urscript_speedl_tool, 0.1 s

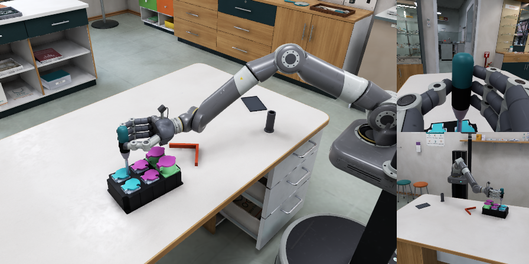R -240 682 926, -86 -1 -50, -50 0 86, 29, tips 0 -29 176, 30 24 178, 0 24 178, -30 24 178. Base. Camera 915, 1 57 82, 100 -1 0

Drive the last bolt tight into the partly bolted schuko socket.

speedl(in_tool([0.000, 0.000, 0.000, 0.00, 0.00, 0.00]), a=5)
rq_move(231)
set_thumb([0.000, 0.000, 0.000])
set_index([0.000, 0.000, 0.000])
set_middle([0.000, 0.000, 0.000])
set_ring([0.000, 0.000, 0.000])
set_base([0.000, 0.000, 0.00])
